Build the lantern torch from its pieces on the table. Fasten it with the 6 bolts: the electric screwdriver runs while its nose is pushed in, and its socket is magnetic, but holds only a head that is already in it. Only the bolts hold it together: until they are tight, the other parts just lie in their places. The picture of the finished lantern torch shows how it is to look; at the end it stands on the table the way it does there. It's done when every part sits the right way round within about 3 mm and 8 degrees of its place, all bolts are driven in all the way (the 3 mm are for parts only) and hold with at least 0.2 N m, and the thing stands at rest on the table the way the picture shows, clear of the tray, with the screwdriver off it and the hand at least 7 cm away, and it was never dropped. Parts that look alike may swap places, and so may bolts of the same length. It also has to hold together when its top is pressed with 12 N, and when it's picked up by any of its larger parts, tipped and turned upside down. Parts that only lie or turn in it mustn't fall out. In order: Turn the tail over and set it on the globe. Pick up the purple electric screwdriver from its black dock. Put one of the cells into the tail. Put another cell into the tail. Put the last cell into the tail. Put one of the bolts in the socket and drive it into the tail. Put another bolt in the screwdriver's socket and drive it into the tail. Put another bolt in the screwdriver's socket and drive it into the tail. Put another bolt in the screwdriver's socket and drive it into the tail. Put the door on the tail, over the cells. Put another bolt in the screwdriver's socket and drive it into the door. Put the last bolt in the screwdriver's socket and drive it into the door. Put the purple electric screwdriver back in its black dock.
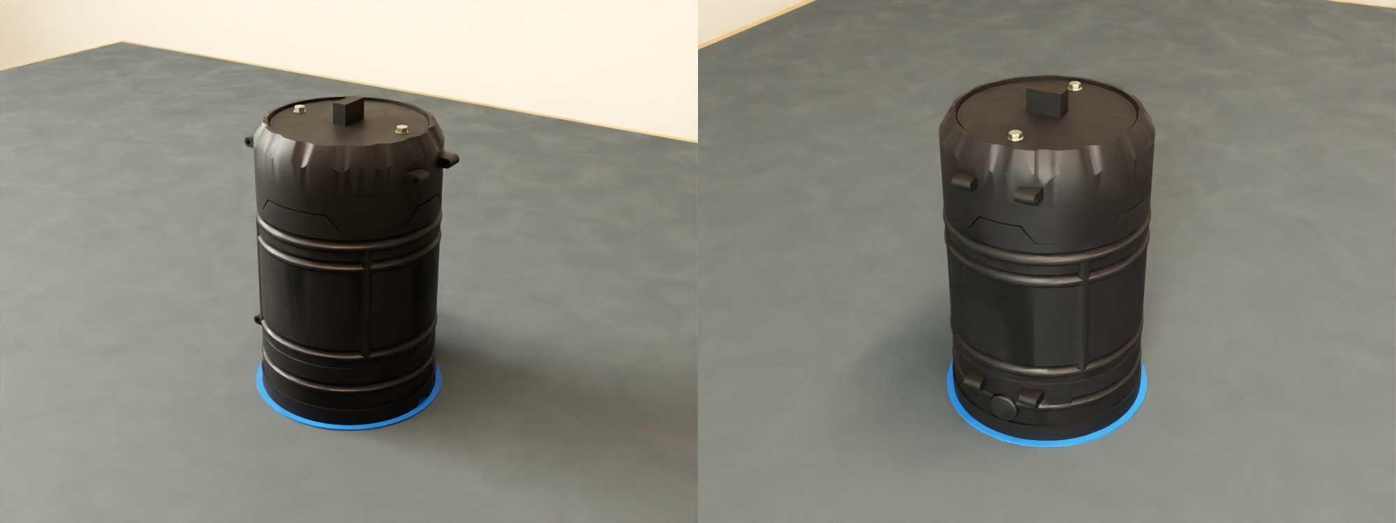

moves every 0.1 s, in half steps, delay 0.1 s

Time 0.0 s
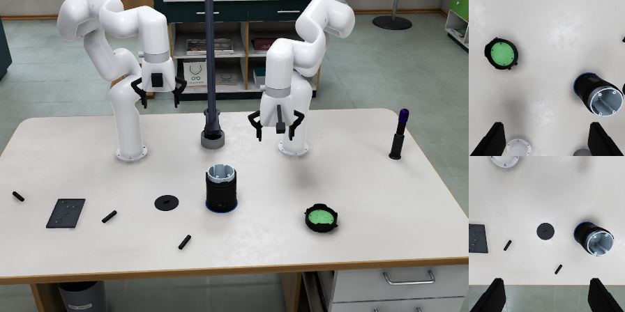C534 R443689601500600500600500506089e373644679 L533707581500600500400500494089e579642677

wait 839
R500500500500500500469 L500500500500500500469
R508506498 L507506496498498499500
R518516496 L517516492498494499500
R532532495 L529528485495490497500
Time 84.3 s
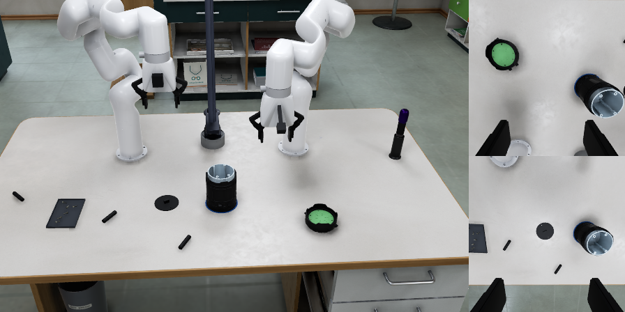C534 R445690601500600500600500506082e374644678 L534708581501600499400501493071e580642678

R543540490 L540536476493488496500
R556552487 L555548470492484494500
R562556483 L562556467492480494500
R558554484 L565562464492478494500
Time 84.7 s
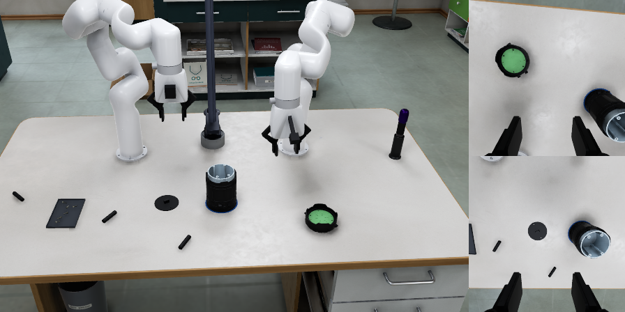C534 R455700598499600500600501506058e381641674 L544718575505600495402504481058e578641677

R548548486 L570566465494478493500
R536534489 L568566465497478497500
R531530493 L572570464501476498500
R523520494 L571566460502476500500
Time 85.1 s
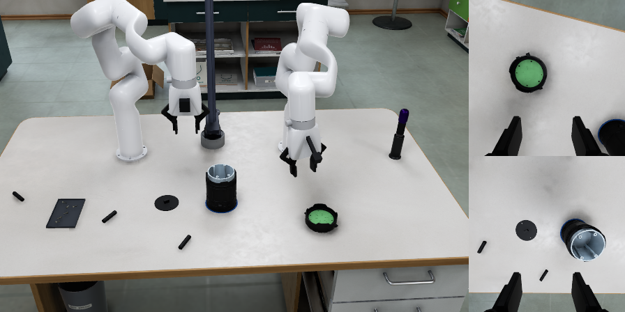C534 R464709596499600500600501506058e389640671 L559732568510599495407507465058e567640672

R518516496 L569564461500478502500
R516512496 L567562463501478504500
R512510497 L562558467501478506500
R508508498 L551550471500482508500
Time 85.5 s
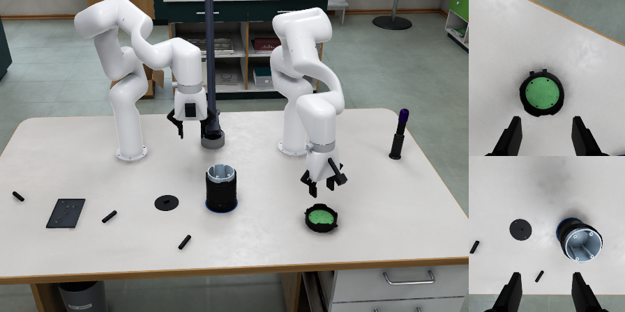C534 R467712595500600500600500506058e391640670 L573745560508600499413506451058e548645658

R506506499 L542542478500484508500
R506504499 L531530482499488506500
R503504497 L521524487501492506500
L520518489499492504500
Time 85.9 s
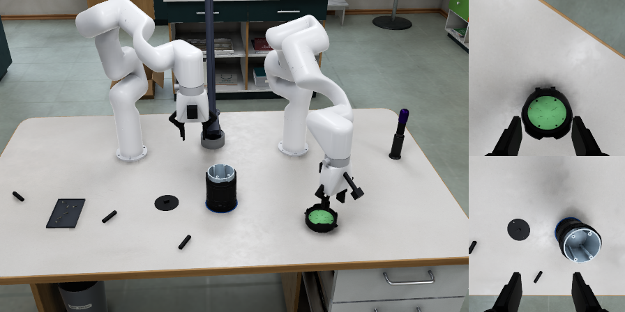C534 R469713595500600500600500506058e392640669 L581752556502600501419502442058e545650648

L514514490499494504500
L509512494499496502500
L509508496500496502500
L505506497e493508489
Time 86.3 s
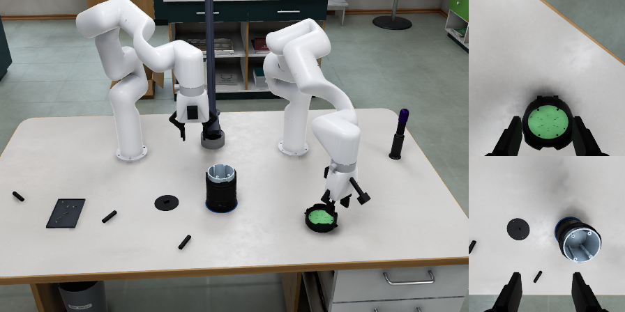C534 R468713595500600499600500506058e392640669 L583755555501600500420501439058e546652645

L505506497500498502500
L503504497
L506502499
Le508498500
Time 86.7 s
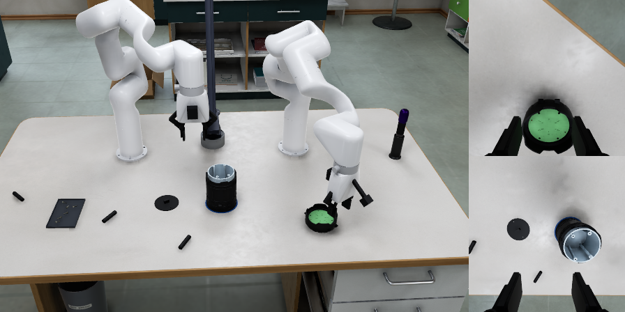C534 R468713595500600500600500506058e392640669 L584755554500600501421500439058e545653644

hold
L502500500
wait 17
L500502500
L500514498
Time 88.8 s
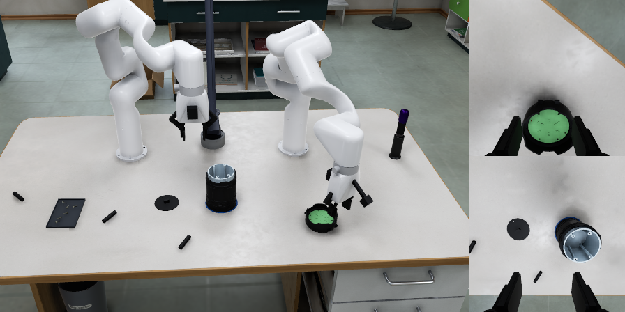C534 R468713595500600500600500506058e392640669 L584756554500600501421500439058e546652644

L498528499
L497544497e502512481
L499552494e509512477
L500552498e514512480
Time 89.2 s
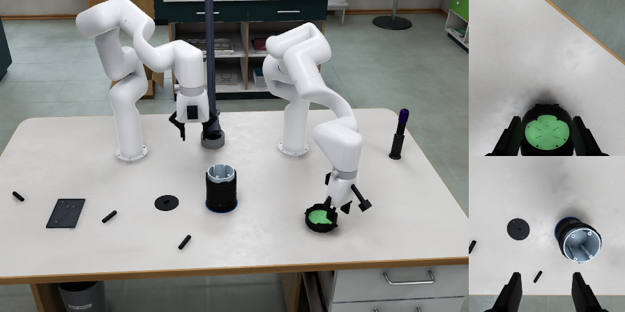C534 R468713595500600499600500506058e392640669 L583763553500600501421501439058e546655640

L498546499
L500536502e513506487
L500528500
L502522500
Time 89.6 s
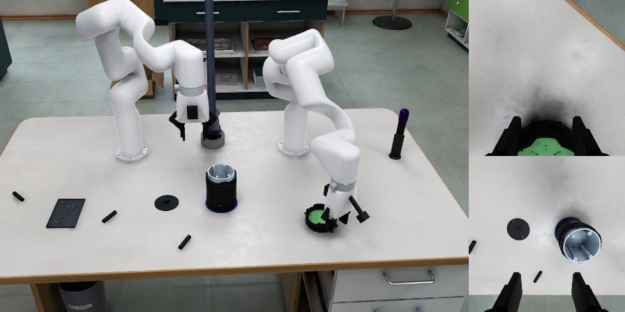C534 R468713595500600499600500506058e392640669 L583772553500600501421501439058e549657636

L498520499e511504493
L502514500
L502510501e512498499
L498508500
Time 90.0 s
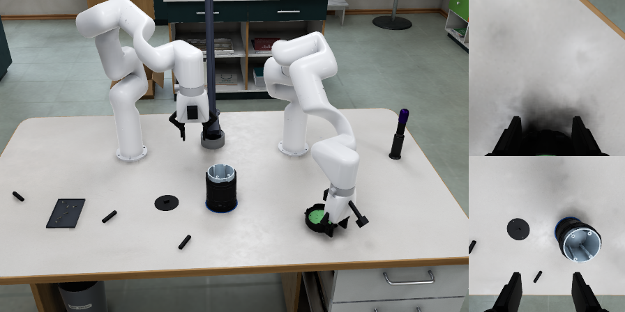C534 R468713595500600499600500506058e392640669 L583775553500600501421500439058e551658635

L500506500
L502504500
L498506500
hold
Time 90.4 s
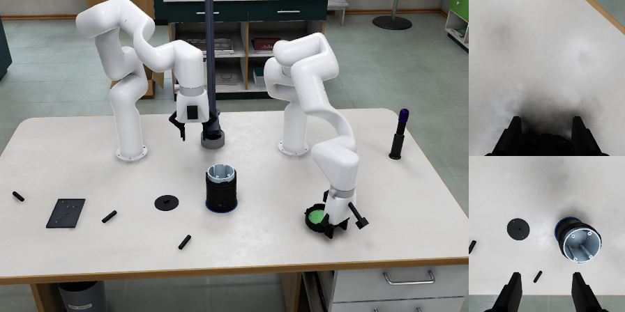C534 R468713595500600500600500506058e392640669 L583777553500600501421500439058e551658635

hold
L502498500500500500460
L502498500500500500460
L500498498498500500460
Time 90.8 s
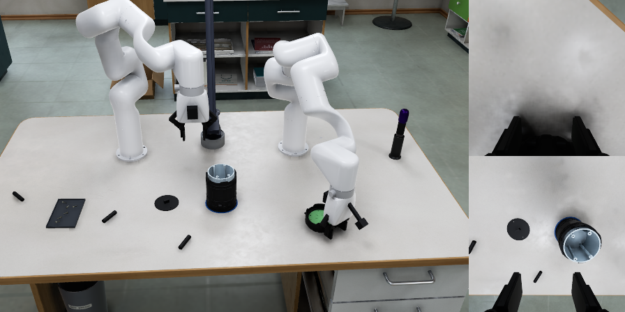C534 R468713595500600500600500506058e392640669 L583777553500600501421500439057e551658635

L500500498500500500460
L500502500500500500460
L498502500500500500490
L500502500500500500490
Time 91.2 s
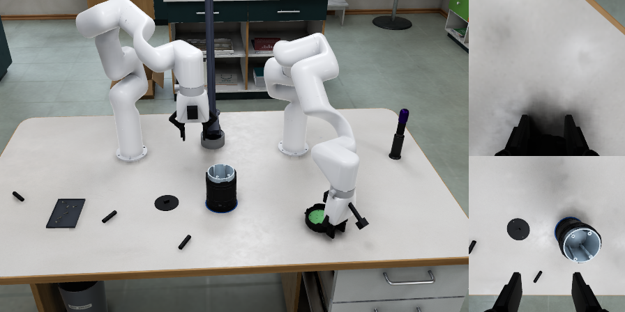C534 R468713595500600500600500506058e392640669 L583777553500600500421500439041e551658635

L498502500500500500490
hold
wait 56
R500500500500502500500
R500498500500510498500
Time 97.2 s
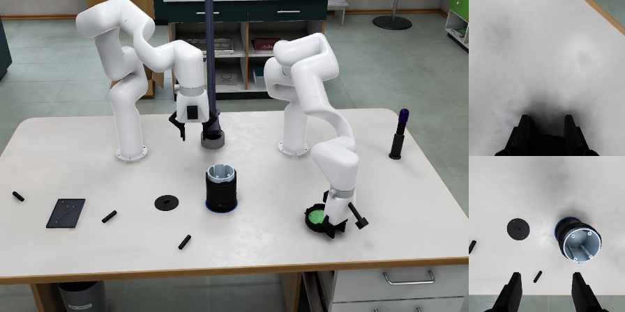C534 R468713595500600500600500505058e392640669 L583777553500600500421500439040e551658635

R500496498501518494500 L500500500
R499492496502530489500 L500488502
R499490494503542485500 L500474502
R501488494506556480500 L503450497
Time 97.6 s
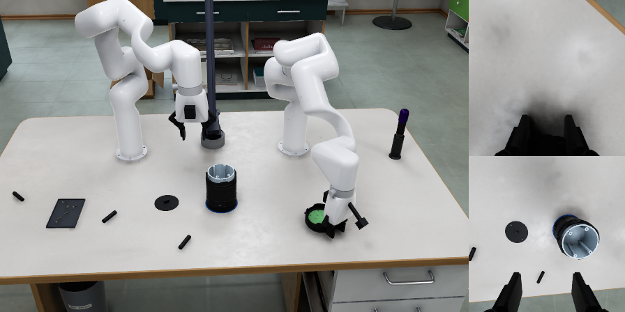C534 R468712594505600500599495489058e390640671 L583776554500600500421500439040e551657636

R501488494509562479500 L502436500
R499486494513566478500 L494418499501496506500
R499486494515566478500 L482410504501492512500
R499488494517566477500 L465412508502486524500
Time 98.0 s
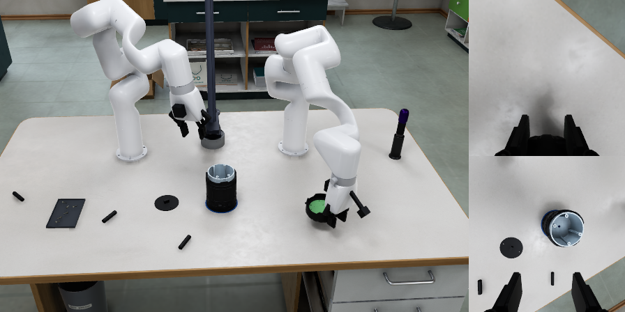C534 R468709593520598501582484445058e386641674 L582761553498600500422498437040e554651644

R501486494519568477500 L443420518502480534500
R498486492524564478500 L427436523503478540500
R499486494525564477500e480504511 L415444524504476542500
R498484492530564478500 L412456527506476544500
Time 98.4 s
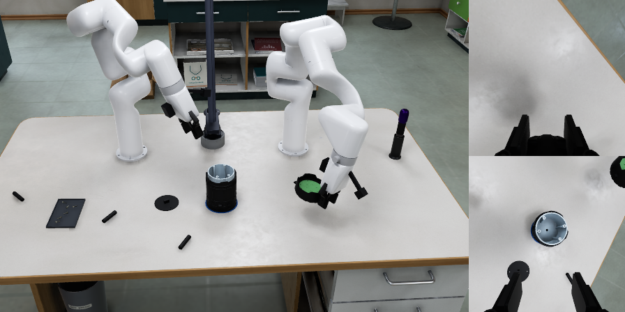C534 R468706592537593502543485411058e382641677 L570745557474597498435481427040e559645654

R499484494532562478500 L406460527508476543500
R499486494534560479500 L406468529510478543500
R498486492536558479500 L402472528511480545500
R499486494538556479500 L406474529513480544500
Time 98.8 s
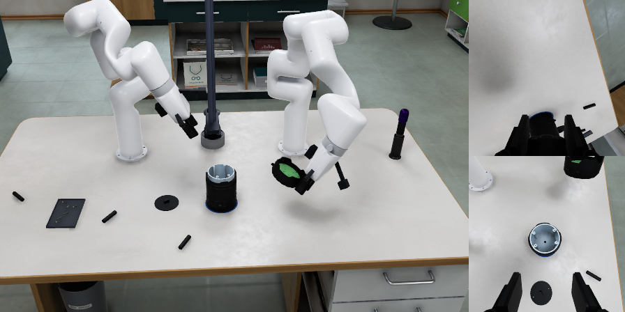C534 R468703590552585503498505400058e380642679 L550737563446584497456469416040e561643661

R498486492540556478500 L406474529515480544500
R501484494542554480500 L406472529517482543500
R498486492547552481500 L404474529517484543500
R498484492548548478500 L404474527517484543500
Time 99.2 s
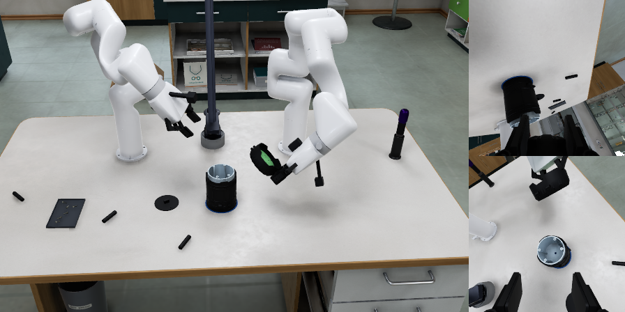C534 R468700589566575504462537415058e379642681 L530732569424565496478469408040e562642665

R498486492550548478500 L402476530519486545500
R499486494553546479500 L405474531521488544500
R499484494553542481500 L410472530520490542500
R496486493557542480500e495502497 L412472527520492540500
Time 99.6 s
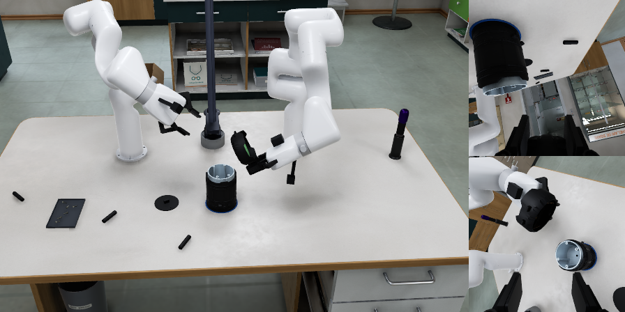C534 R467696587578563505446570453058e379643682 L510726575408539495496478403040e561642665

R499486494559540480500 L418472526519492539500
R499484494561536479500 L433474520516494533500
R499484494559534480500 L448478516513496528500
R498484490563532479500 L460484512511498520500
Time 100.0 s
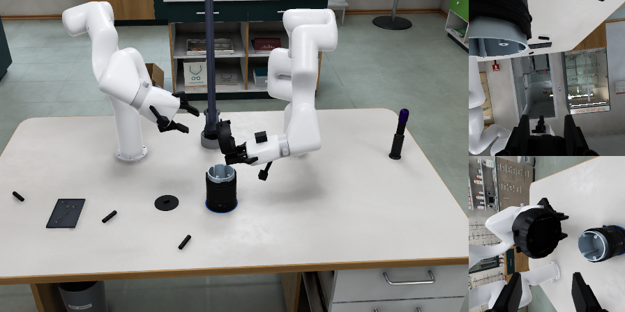C534 R467693586587549505451587504058e379643681 L494720579401515494504491401040e559642664

R499484494563528479500 L467488510508500517500
R496486493565526480500 L475488508505500513500
R496484493567524480500 L479490507504500509500
R499484494567520480500 L485492506504500507500
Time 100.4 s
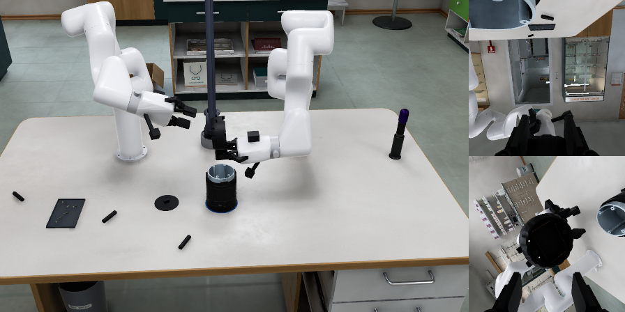C534 R467690585594533505469580552058e380642680 L488718582400504494505497400040e558642663

R498484492567518480500 L490494502503500505500
R498484492567514480500 L492496502503500505500
R499486494565510480500 L492496502
R497488495556508485500 L494496501500500502500
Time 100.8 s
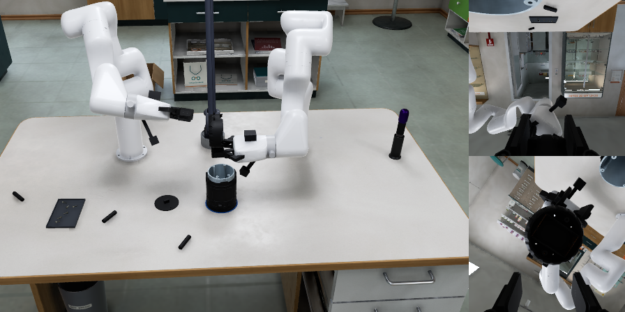C534 R466687583599516506487546588058e382641677 L485717582400501495505500400040e557643662

R497490497546506487500 L496496501
R497492497538504489500e499500488 L498498500
R499494496529502491500
R500494498521500493500
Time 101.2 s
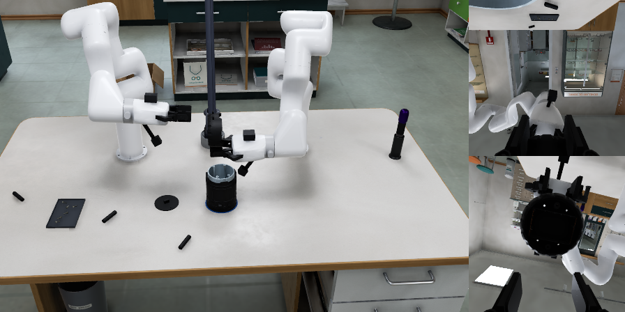C534 R466684582600505505494517598058e383641675 L485716582400500495505500400040e557642662

R500496498515500494500
R498498499512500497500
R500498500510500498500
R500498500508500498500
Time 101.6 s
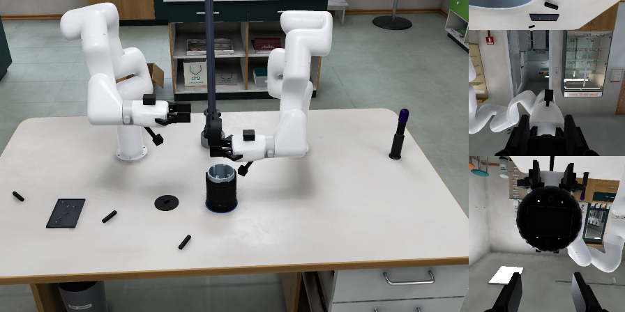C534 R465684582600502506494506600058e383641674 L485716583400500495505500400040e557642662

R500500500508500498500
R500498500
R500498498504500499500
hold
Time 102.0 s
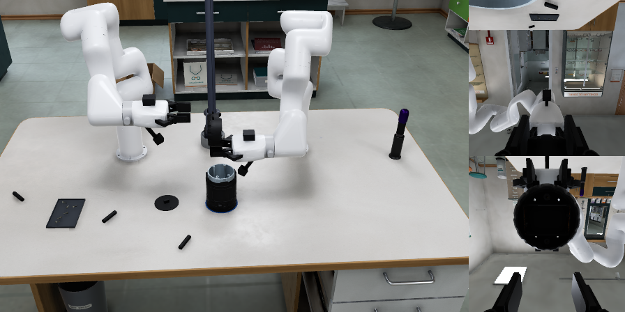C534 R465683582600500506494501600058e384641674 L485716582400500494506499400040e557642662

R500500500
hold
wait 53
R502500500
R513500501
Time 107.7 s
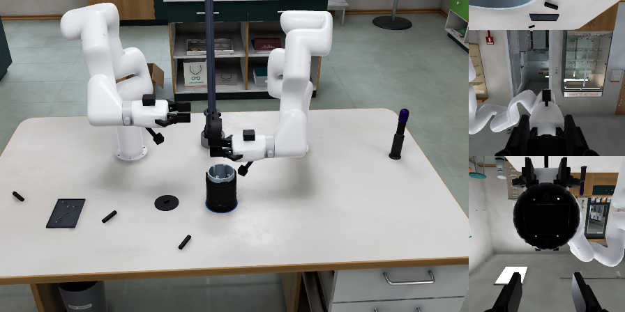C534 R466683582600500506494500600058e384641674 L485716582400500494506500400040e557642662

R527500502
R544500504498500499500
R550498502
R550500502
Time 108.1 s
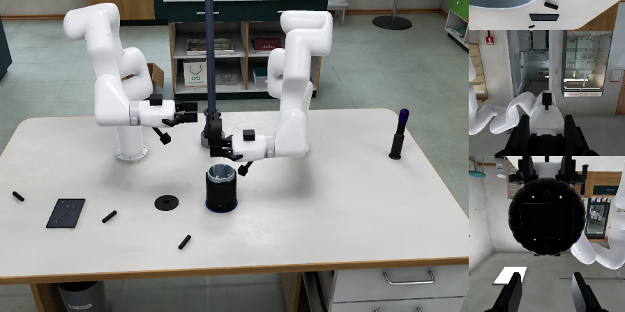C534 R475683582600499506494501600058e385641673 L485716582400500495505500400040e557642662

R546500501
R540500503
R530500503
R521502501
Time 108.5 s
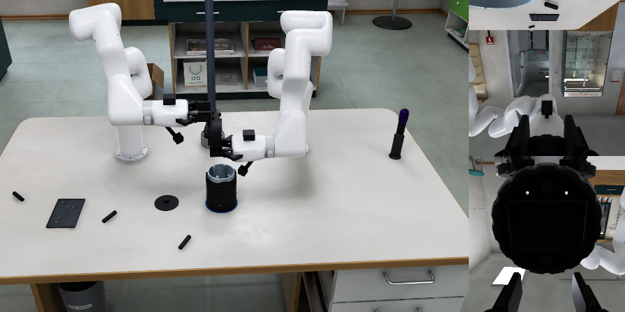C534 R482683583600499506494502600058e388640671 L485716582400500495505499400040e557642662

R519500502
R514500499
R512500499
R508500500
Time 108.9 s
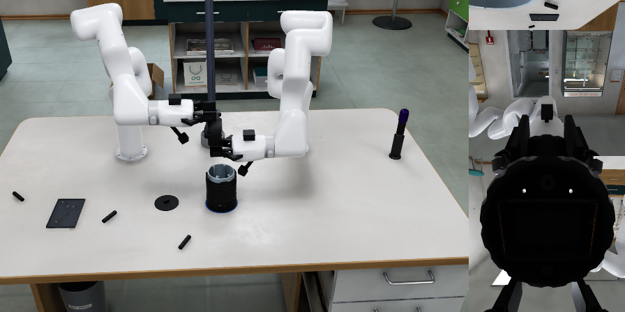C534 R485683583600499506494501600058e389640670 L485716582400500494506500400040e557642662

R506498501
R506500501
hold
hold
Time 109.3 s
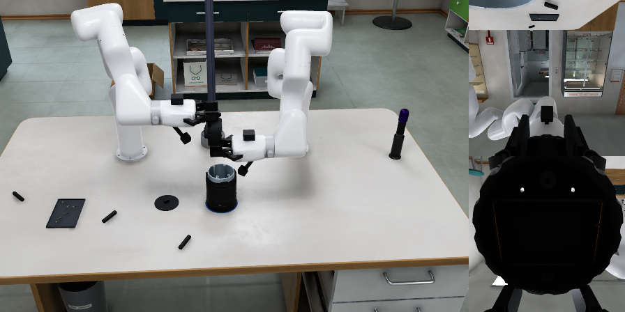C534 R487683583600499506494501600058e390640670 L485716582400500494506500400040e557642662

R500500498500500500460
R500500500500500500460
R500500500500500500460
hold
R500500500500500500460
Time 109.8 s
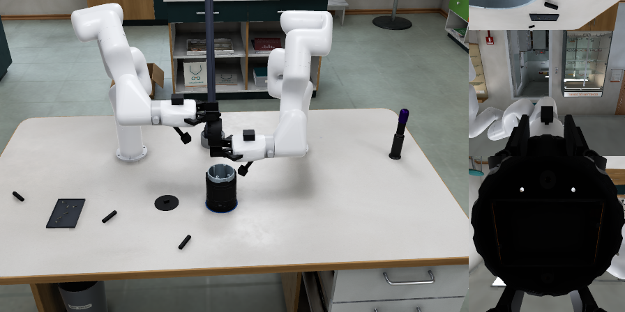C534 R487683583600499506494501600044e390640670 L485716582400500494506500400040e557642662

R500500500500500500460
hold
hold
hold
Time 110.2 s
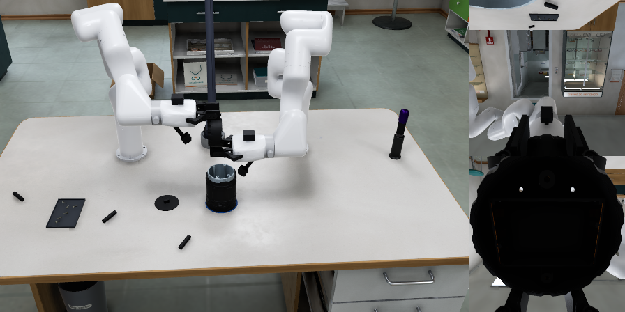C534 R487683583600499506494501600040e390640670 L485716582400500494506500400040e557642662

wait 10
L500500500500500500517
hold
hold
hold
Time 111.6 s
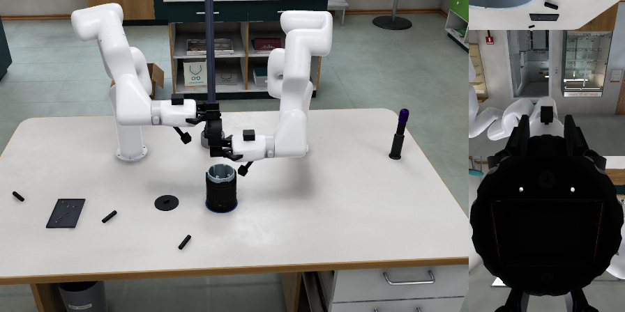C534 R487683583600499506494501600040e390640670 L485716582400500494506500400046e557642662

hold
hold
hold
hold
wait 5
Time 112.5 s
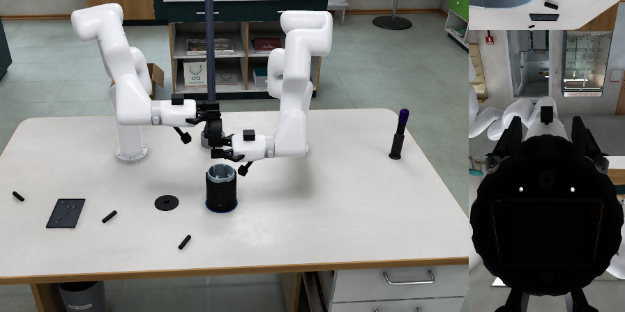C534 R487683583600499506494501600040e390640670 L485716582400500494506500400058e557642662

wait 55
R498500499 L502500501
R485500497 L515500501
R471500499499500502500 L533500500
R453504503491500506500 L552500502
R451514510481500515500 L567500505500500500503
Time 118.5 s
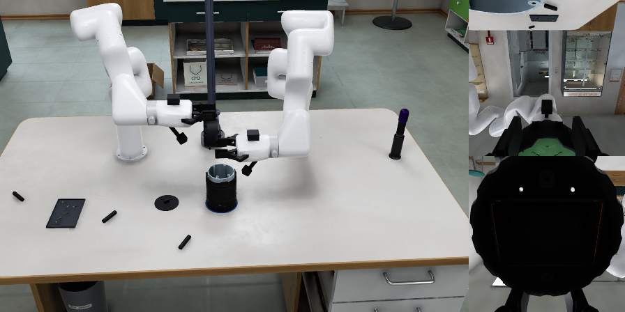C534 R481684583600501506494504600040e387640672 L491716583400500494506500400058e559642663

R463530519465500527500 L587500504500500500503
R485538530454496538500 L602500506501500498503
R501544537449490545500 L608502511502498493495
R508544533447488546500 L607502516501498487500
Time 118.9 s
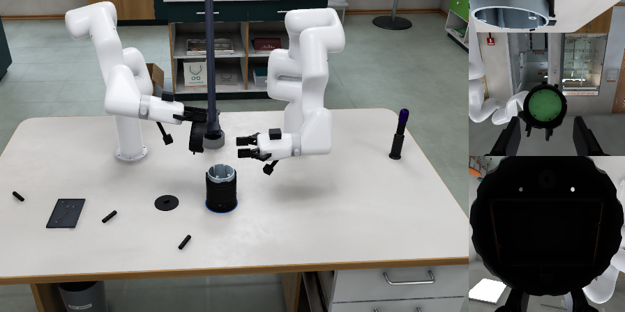C534 R476692589595531504485536592040e381642680 L514716585400503492508500400061e563641666

R515546536445482546500 L608502522502496483500
R516544533448480547500e491506521 L607502526504494481505
R517542535450474549500 L610504529505492478500
R516542533454472548500 L603504535505492476500e526498566
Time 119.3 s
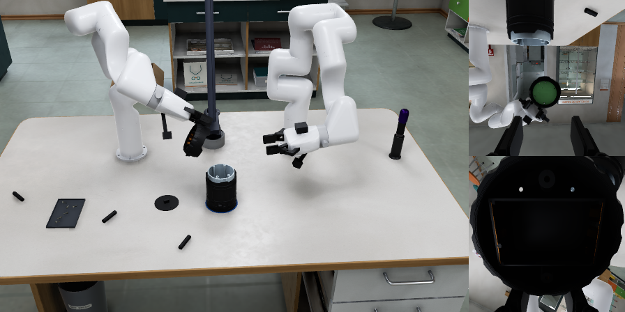C534 R479701595582558501460555573040e379643685 L533717590402515488512501401056e568640675

R517544535458468547500 L606502538507490476500
R516544533460464547500 L601502544507490476500
R516544531464460548500 L599504546508488473500
R517544529468458549500 L596504551508486473500
